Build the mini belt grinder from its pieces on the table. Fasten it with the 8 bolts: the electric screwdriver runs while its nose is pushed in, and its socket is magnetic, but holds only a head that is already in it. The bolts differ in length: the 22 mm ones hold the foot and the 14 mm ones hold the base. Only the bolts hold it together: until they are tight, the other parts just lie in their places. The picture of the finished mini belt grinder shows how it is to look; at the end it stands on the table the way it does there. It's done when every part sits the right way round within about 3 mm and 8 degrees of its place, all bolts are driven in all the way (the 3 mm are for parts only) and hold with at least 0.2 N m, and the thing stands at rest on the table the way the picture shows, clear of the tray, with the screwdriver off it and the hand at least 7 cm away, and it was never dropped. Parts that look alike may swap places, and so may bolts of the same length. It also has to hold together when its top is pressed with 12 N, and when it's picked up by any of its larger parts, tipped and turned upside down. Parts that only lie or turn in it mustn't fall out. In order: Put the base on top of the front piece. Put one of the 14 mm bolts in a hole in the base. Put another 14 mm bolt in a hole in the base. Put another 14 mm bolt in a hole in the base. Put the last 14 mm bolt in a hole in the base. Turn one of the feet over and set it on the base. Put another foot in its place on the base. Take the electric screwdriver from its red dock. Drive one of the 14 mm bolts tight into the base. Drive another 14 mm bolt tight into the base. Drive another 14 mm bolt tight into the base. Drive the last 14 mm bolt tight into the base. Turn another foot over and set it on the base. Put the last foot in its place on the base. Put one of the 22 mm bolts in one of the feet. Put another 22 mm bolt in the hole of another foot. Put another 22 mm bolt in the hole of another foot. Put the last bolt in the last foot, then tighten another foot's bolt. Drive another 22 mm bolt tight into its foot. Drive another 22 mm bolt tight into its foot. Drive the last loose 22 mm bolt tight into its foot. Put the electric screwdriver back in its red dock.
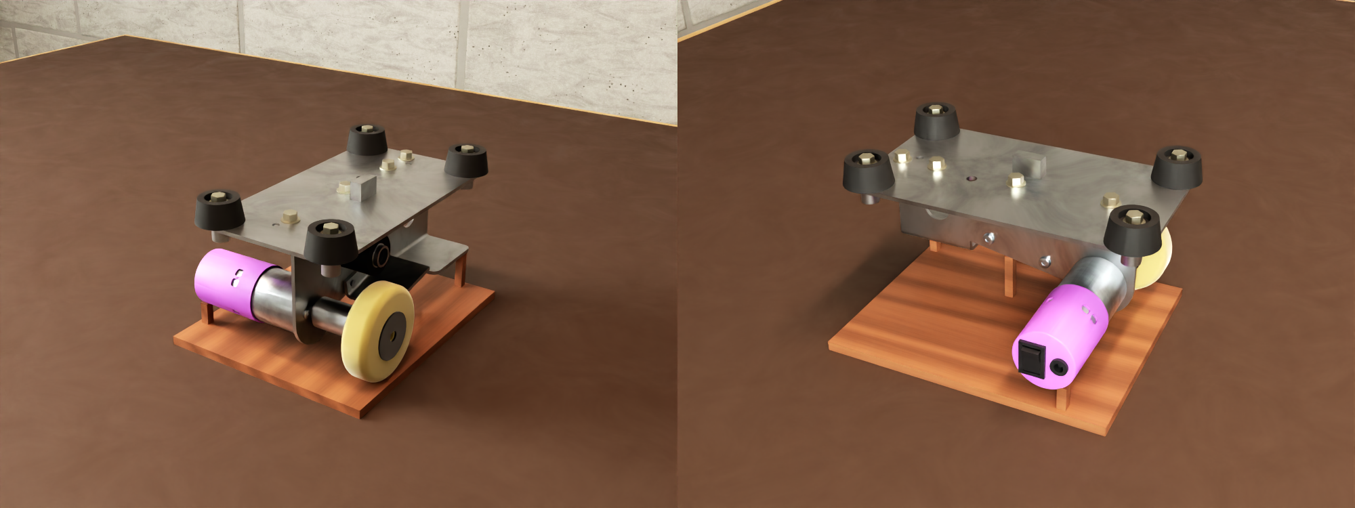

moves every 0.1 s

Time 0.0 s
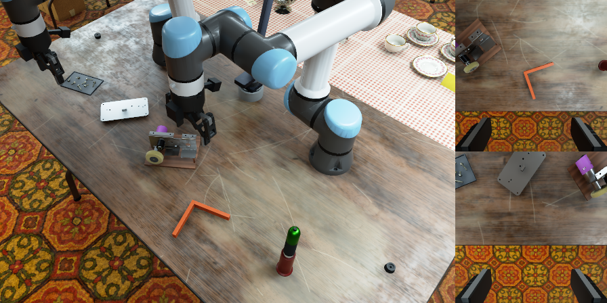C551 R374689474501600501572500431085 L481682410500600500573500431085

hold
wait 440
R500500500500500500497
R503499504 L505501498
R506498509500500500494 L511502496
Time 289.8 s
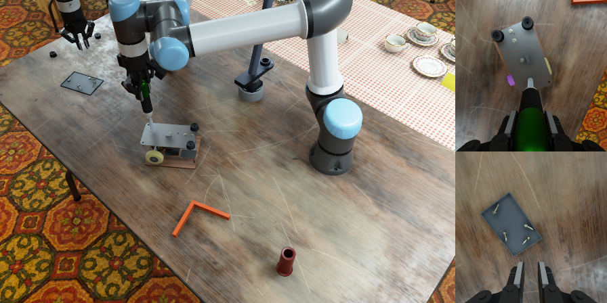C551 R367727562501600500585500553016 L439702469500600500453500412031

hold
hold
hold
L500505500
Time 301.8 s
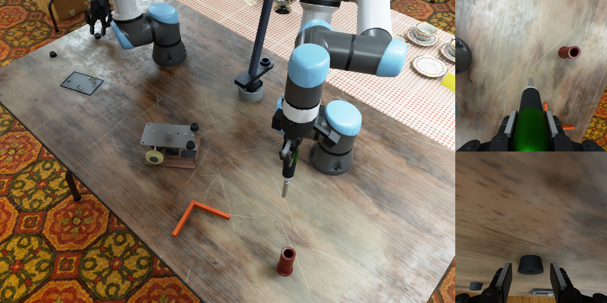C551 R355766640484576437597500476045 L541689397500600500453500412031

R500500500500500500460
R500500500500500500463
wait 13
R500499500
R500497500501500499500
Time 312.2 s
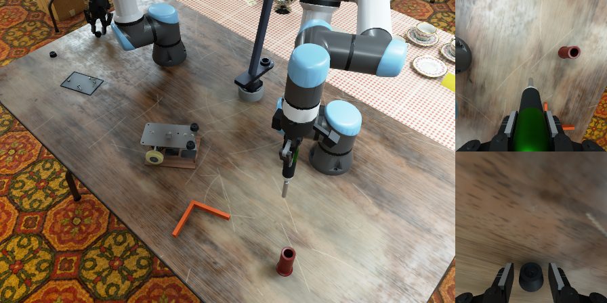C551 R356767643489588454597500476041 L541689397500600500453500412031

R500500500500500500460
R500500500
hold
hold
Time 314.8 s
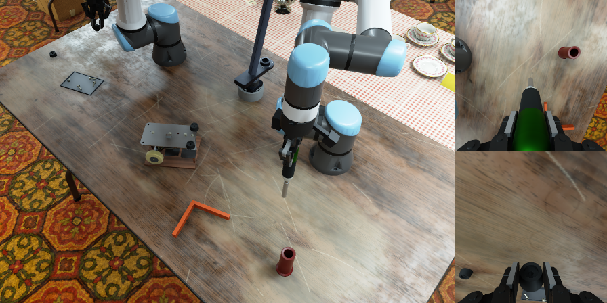C551 R362748628489591460597501476028 L541689397500600500453500412031

R519480453510500497500
R520483453511500497500
R521485452513500496500
R521487451514500495500
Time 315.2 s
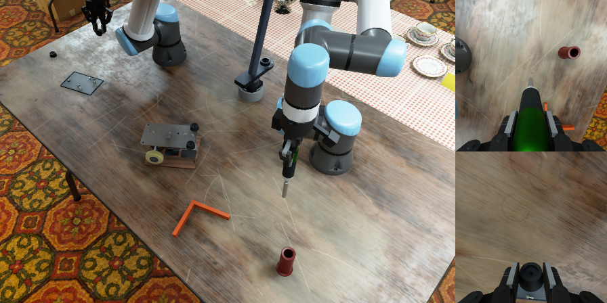C551 R371740607494597478597501475028 L541689397500600500453500412031

R519488452514500496500
R519489452514500496500
R520490451514500496500
R521491452514500496500
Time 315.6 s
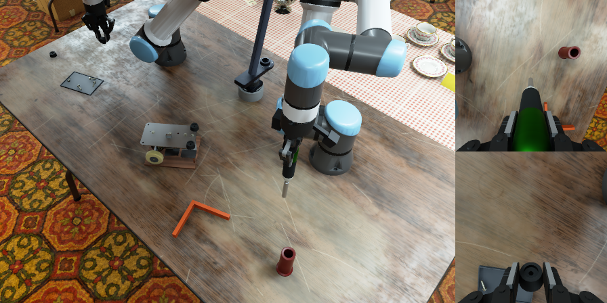C551 R380736586500600501597500475028 L541689397500600501453501412031

R521492452514500496500
R521492449514500496500
R520494449514500496500
R520495450514500495500
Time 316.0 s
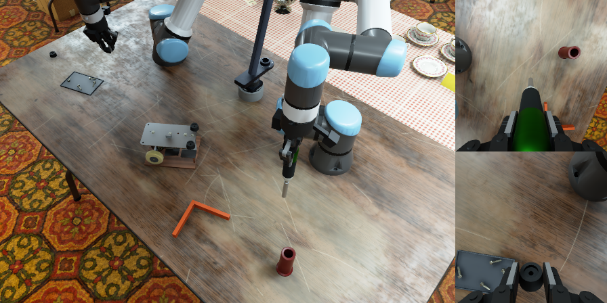C551 R389732564505597524597501476028 L541689397500600500453500412031

R521497451514500495500
R521497450514500495500
R521498451514501495500
R520498451514501495500
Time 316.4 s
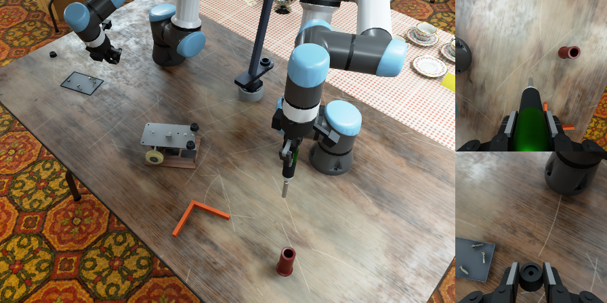C551 R398730543509588546597502476028 L541689397500600500453500412031

R520499451514501495500
R521499451514501494500
R521500451515501494500
R521501451515501495500
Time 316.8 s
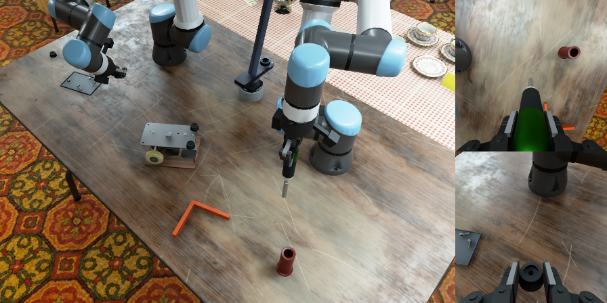C551 R407729521514576564597502477028 L541689397500600500453500412031

R520502452515501495500
R520502451516502495500
R520503451516502495500
R520503451516501495500
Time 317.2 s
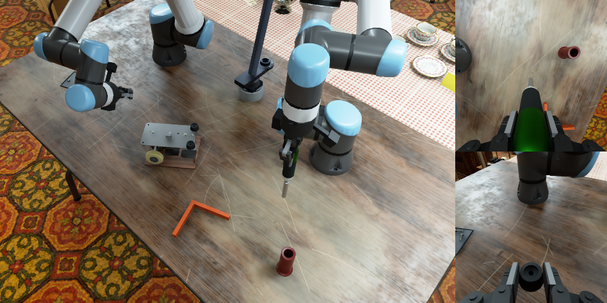C551 R416729499518559579597502477028 L541689397500600500453500412031

R519504452515501495500
R520506450514501495500
R520507451511502496500
R520509451509502497500
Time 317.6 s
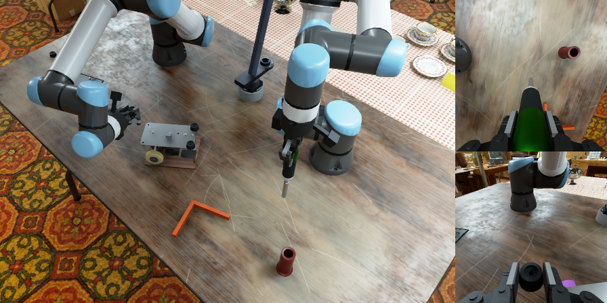C551 R424730477520542588597501477028 L541689397500600500453500412031

R519512454507501497500
R517515458506501497500
R512517468
R506518482
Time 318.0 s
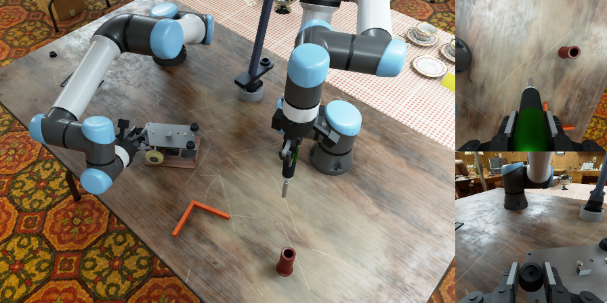C551 R432736459521535591597501477028 L541689397500600500453500412031

R502516492
R499513498
R498507500
hold
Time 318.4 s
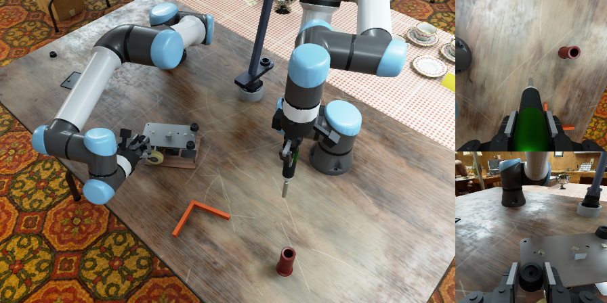C551 R433742457522534591597500476028 L541689397500600500453500412031

hold
R500500500
hold
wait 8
R500501500
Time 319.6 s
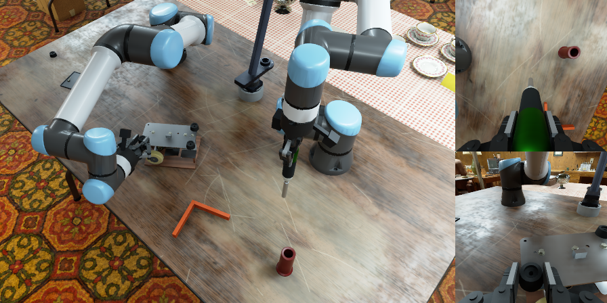C551 R433742457522535591597500476028 L541689397500600500453500412031

R499503500
R499504500
R500503500
R500502500
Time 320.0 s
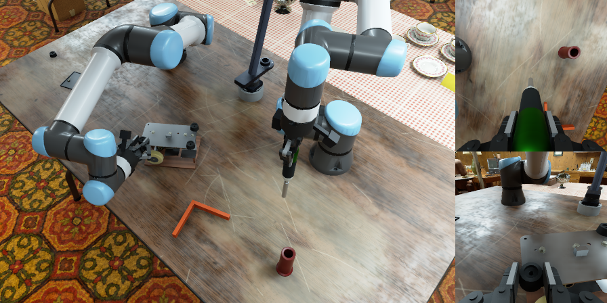C551 R433743457522535591597500476028 L541689397500600500453500412031

hold
hold
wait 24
R500500500500500500515
R500500500500500500509
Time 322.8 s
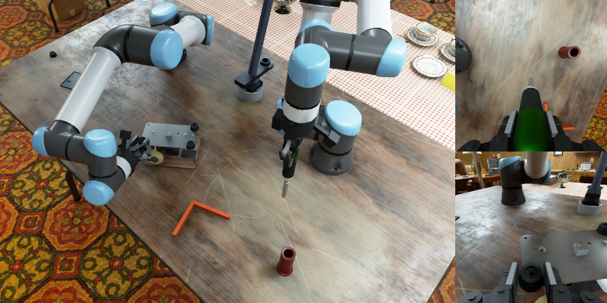C551 R432743457522535591597500476039 L541689397500600500453500412031

hold
hold
hold
R500496500
R500490500
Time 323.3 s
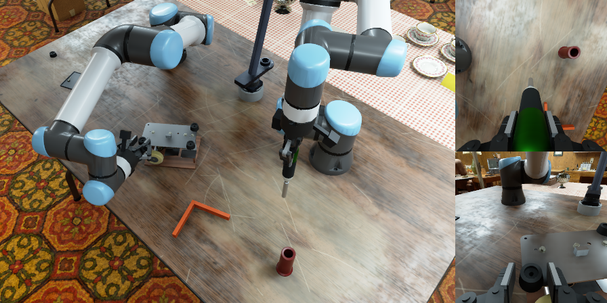C551 R432743457522535591597500476037 L541689397500600500453500412031

R497484504
R493481509
R485481518
R477485527498500501500
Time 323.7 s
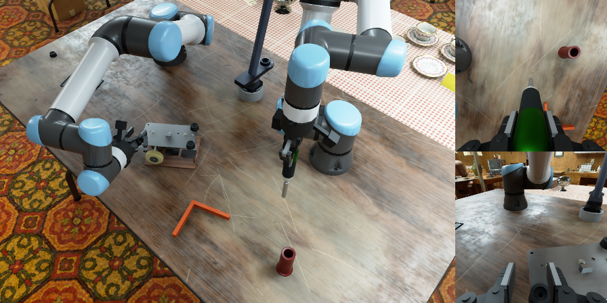C551 R429735461522535591597500476037 L541689397500600501453500412031

R471489535496500501500
R468491538495500501500
R467493539494500502500
R467495538492500502500
